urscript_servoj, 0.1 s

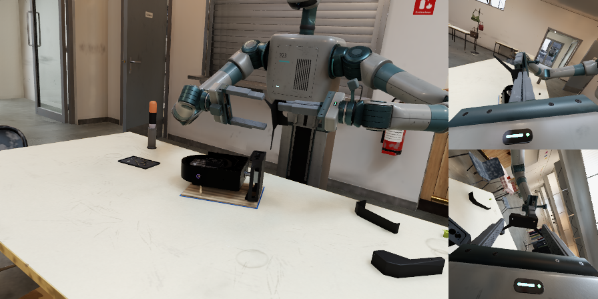R joints 48 18 -47 91 -62 54 -121, 590 133 310, -15 99 -4, 49 11 86, 104. L joints 49 65 -55 104 -21 47 -59, 582 201 339, 16 -99 -3, -86 -16 48, 1. Torso joints 725. Base. Camera 1547 690 475, -79 -56 -26, -60 80 8
servoj([0.8462, 0.3143, -0.8243, 1.5826, -1.0843, 0.9452, -2.1134]) # right
rq_move(48) # right
servoj([0.8487, 1.1279, -0.9583, 1.8157, -0.3617, 0.8186, -1.0215]) # left
rq_move(253) # left
set_torso([0.725])
set_base([0.000, 0.000, 0.0000])

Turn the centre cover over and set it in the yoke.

servoj([0.8274, 0.2921, -0.8020, 1.5640, -1.0607, 0.9554, -2.1624]) # right
servoj([0.8290, 1.1219, -0.9404, 1.8229, -0.3256, 0.8049, -1.0265]) # left
rq_move(255) # left
set_base([0.000, 0.000, 0.0002])
